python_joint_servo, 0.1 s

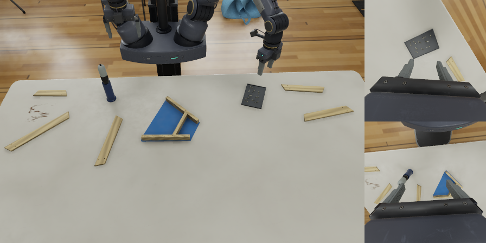R joints -20 6 10 101 -18 84 34, 354 -129 333, 0 0 -100, 0 100 0, 110. L joints 19 21 -16 89 -13 60 14, 413 471 174, -1 0 -100, -67 74 0, 60. Torso joints 480. Base. Camera 1386 131 1011, -63 -2 -77, 0 100 -4
right.servo_j([-0.348, 0.113, 0.182, 1.757, -0.322, 1.462, 0.596])
right.gripper.move(0.110)
left.servo_j([0.326, 0.365, -0.281, 1.560, -0.220, 1.051, 0.249])
left.gripper.move(0.060)
torso.move(0.480)
base.move(0.000, 0.000, 0.000)

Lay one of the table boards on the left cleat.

left.servo_j([0.421, 0.430, -0.318, 1.486, -0.161, 1.021, 0.256])
